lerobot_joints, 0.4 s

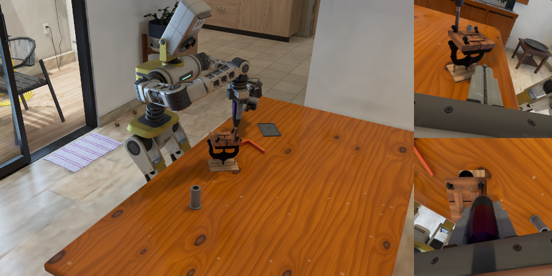R joints 104 32 -82 97 -76 104 18, 429 -113 277, 1 1 -100, 76 -65 0, 32. L joints 22 69 -38 120 -36 49 -83, 336 115 178, 0 -98 -18, -100 0 2, 2. Torso joints 348. Base. Camera 1055 -1539 993, -42 78 -47, 87 49 3
{"right_j1.pos": 104.4, "right_j2.pos": 32.2, "right_j3.pos": -81.7, "right_j4.pos": 96.8, "right_j5.pos": -75.6, "right_j6.pos": 103.7, "right_j7.pos": 18.0, "right_grip.pos": 29, "left_j1.pos": 22.0, "left_j2.pos": 68.8, "left_j3.pos": -38.5, "left_j4.pos": 119.7, "left_j5.pos": -35.9, "left_j6.pos": 49.1, "left_j7.pos": -83.1, "left_grip.pos": 2, "t1.pos": 348.3, "forward.pos": 0.0, "left.pos": 0.0, "turn_left.pos": 0.0}

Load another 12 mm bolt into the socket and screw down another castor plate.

{"right_j1.pos": 109.9, "right_j2.pos": 31.3, "right_j3.pos": -85.3, "right_j4.pos": 94.8, "right_j5.pos": -71.3, "right_j6.pos": 102.8, "right_j7.pos": 17.6, "right_grip.pos": 20, "left_j1.pos": 21.8, "left_j2.pos": 68.6, "left_j3.pos": -38.6, "left_j4.pos": 119.5, "left_j5.pos": -35.9, "left_j6.pos": 49.1, "left_j7.pos": -83.4, "left_grip.pos": 0, "t1.pos": 350.1, "forward.pos": -0.2, "left.pos": 0.0, "turn_left.pos": 0.0}
